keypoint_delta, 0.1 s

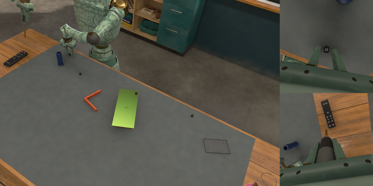R -742 883 1524, -15 95 -26, -86 0 50, 33. L -459 1152 1518, 0 100 0, -96 0 28, 32. Base. Camera 1930, 7 71 70, 100 -9 0

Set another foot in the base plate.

R500499500492500505509500496 L499501500501501500501500500 B500500500
